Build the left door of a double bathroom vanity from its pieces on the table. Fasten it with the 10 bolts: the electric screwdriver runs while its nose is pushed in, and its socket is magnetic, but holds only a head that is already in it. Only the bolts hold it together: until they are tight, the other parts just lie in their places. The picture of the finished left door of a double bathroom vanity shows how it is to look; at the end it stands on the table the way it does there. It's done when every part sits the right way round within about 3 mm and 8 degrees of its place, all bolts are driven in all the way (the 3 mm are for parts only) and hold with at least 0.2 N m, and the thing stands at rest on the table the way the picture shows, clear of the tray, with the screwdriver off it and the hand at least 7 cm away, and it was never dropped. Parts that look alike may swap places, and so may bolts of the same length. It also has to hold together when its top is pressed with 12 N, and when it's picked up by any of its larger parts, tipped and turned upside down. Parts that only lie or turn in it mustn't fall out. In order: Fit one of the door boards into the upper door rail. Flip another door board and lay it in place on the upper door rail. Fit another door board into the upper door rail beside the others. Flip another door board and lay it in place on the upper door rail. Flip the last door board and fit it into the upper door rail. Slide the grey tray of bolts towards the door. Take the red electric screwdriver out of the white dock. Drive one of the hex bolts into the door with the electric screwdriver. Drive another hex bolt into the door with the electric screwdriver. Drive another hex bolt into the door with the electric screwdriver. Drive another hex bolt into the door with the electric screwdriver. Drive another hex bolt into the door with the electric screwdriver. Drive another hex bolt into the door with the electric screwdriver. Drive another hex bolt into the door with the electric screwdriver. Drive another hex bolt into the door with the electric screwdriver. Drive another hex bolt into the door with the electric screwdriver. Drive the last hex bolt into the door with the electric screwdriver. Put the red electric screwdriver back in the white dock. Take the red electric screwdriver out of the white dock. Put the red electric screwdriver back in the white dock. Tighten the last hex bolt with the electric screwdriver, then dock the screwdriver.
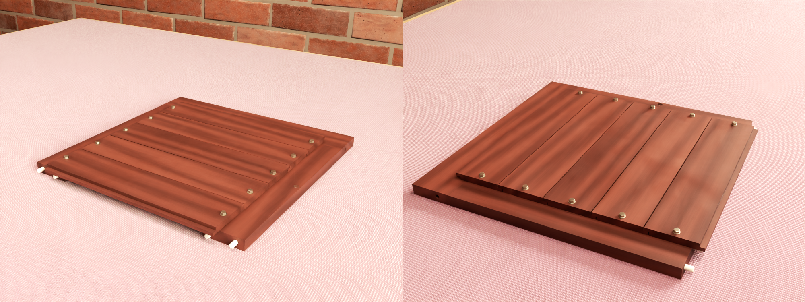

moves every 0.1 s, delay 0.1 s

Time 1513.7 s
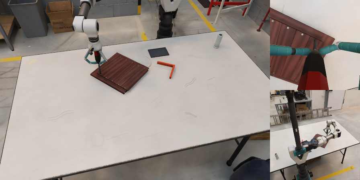C549 R441729506502600500425502566018t500485666i513508666m487508666e436646596

R501501501
R501501501
R501501502
R501497502
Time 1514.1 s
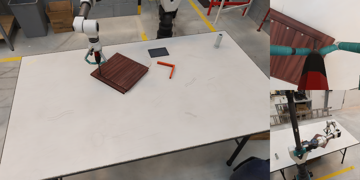C549 R441729506502600500425502566017t500485666i513508666m487508666e436646595

hold
hold
hold
hold
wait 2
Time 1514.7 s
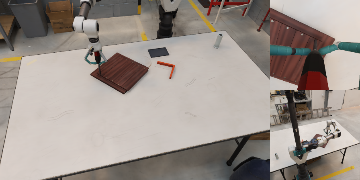C549 R441729506502600500425502566018t500485666i513508666m487508666e436646595

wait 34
R501498502
R501499502
hold
R501500501
hold
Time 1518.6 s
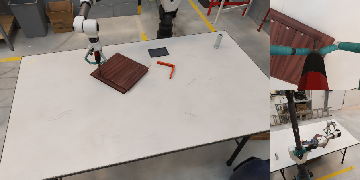C549 R441729506502600500425502566017t500485666i513508666m487508666e436646596

R500499501500503500500
R500499502500506500500
R500499502500510500500
R501499502499512500500
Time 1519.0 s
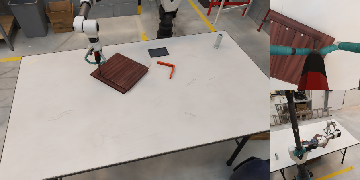C549 R441729506502600500427502568017t500485666i513508666m487508666e436646595

R501499502499513500500
R501498501500513500500
R501498501500512500500
R501499501500512500500
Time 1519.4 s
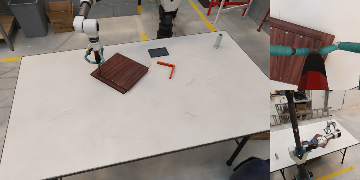C549 R441729506502600499437502578017t500485666i513508666m487508666e436646596

R501498501500512500500
R501498502500512500500
R501498501500513500500
R501499501500513500500
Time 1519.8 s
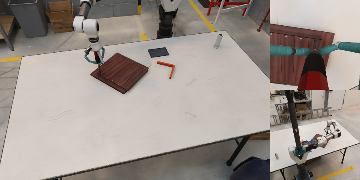C549 R441729506502600499450502587017t500485666i513508666m487508666e436646596

R501499502499513500500
R501498502499512500500
R501498501500512501500
R501499501500512500500
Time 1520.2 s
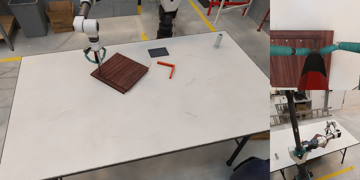C549 R441729506502600498461502592017t500485666i513508666m487508666e436646596

R501499501500512500500
R501498502500513500500
R501498502500513500500
R501498501500513500500
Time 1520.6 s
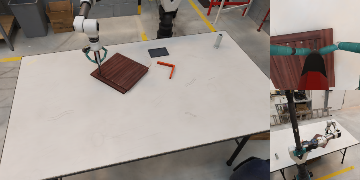C549 R441729506501600499476502597017t500485666i513508666m487508666e436646596

R501499501500512500500
R501499501499512500500i487492491
R501498501499512500500
R501498501500512500500
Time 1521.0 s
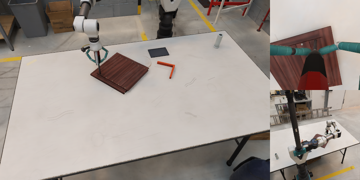C549 R441729506501600498488502599017t500485666i513508666m487508666e436646596

R501498502500512500500
R501499502500513500500
R501499502500513500500
R501499502500513500500
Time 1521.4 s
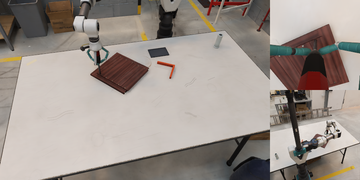C549 R441729506501600498502502600017t500485666i513508666m487508666e436646597

R501498501500512500500
R501498501500512500500
R501499502500512500500
R501499502500512500500
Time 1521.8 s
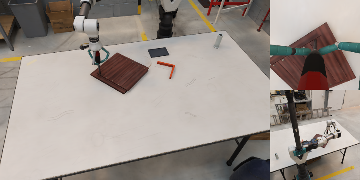C549 R441729506501600498516502599017t500485666i513508666m487508666e436646597

R501498502499510500500
hold
hold
R501498501500501500500
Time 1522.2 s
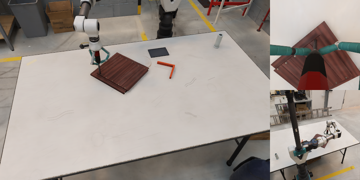C549 R441729506501600497526502597017t500485666i513508666m487508666e435646597

hold
hold
hold
hold
Re501514498
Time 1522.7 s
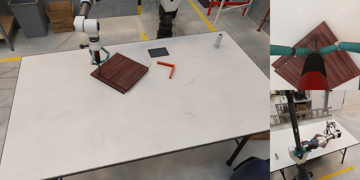C549 R441729506501600498526502596017t500485666i513508666m487508666e436646597

hold
hold
hold
hold
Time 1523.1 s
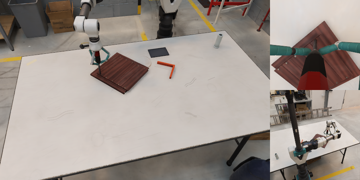C549 R441729506501600498526502596017t500485666i513508666m487507666e435650597

hold
hold
hold
hold
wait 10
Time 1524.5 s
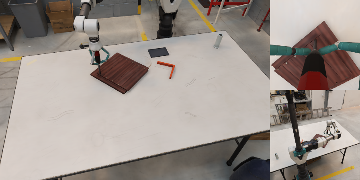C549 R441729506501600498526502596017t500485666i513508666m487507666e435650597

hold
hold
hold
hold
hold
hold
hold
hold
hold
hold
hold
hold
Rm516490489
hold
hold
hold
hold
hold
hold
hold
hold
hold
hold
hold
hold
hold
hold
hold
hold
hold
hold
Rt500512493
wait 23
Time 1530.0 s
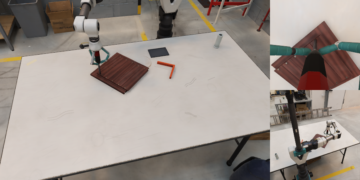C549 R441729506501600498526502596017t500485666i513508666m487507666e435650597

hold
hold
hold
hold
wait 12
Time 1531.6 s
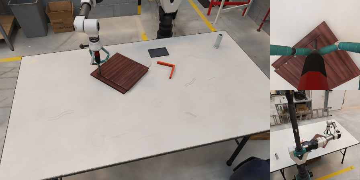C549 R441729506501600498526502596017t500485666i513508666m487507666e435650597

hold
hold
hold
hold
hold
hold
hold
hold
hold
hold
hold
hold
hold
hold
Rm515490490
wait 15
Ri488492492
R501499501
R501504501
R501510501
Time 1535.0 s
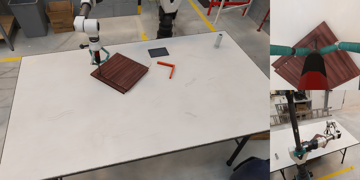C549 R441729506501600498526502596017t500485666i514508666m487507666e435650597

R501511502
R500509502
hold
R500507501
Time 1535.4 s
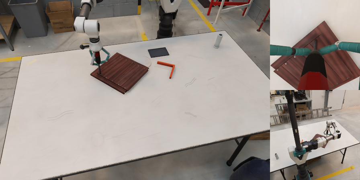C549 R441731506501600497526502596017t500485666i514507666m488508666e436650597

hold
Ri485497492m511485490
Ri484499492m509483490
R499505501i484499492m509483490
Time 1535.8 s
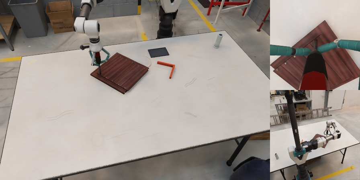C549 R442731506501600498526502597018t500485666i516503666m492512666e436650597

Rm508483491
Ri484499492m507483491
Ri484500492
Rt500512493m508482490
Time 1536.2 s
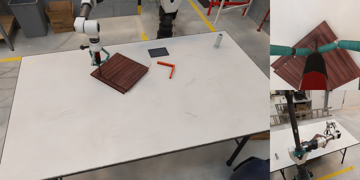C549 R441731506501600498526502596018t500485666i516504666m491511666e436650596

hold
Ri484500493
Rm508482491
Ri484501493m507481491
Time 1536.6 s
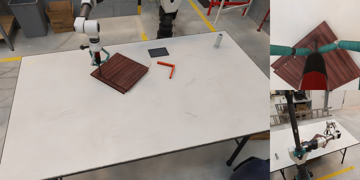C549 R441731506501600498526502596018t500485666i515505666m490511666e436650596

hold
hold
hold
hold
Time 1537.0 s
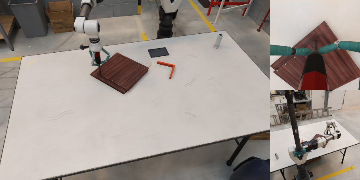C549 R441731506501600498526502596017t500485666i515506666m489510666e436650596

Ri484501493m508481491
Rm508481490
hold
hold
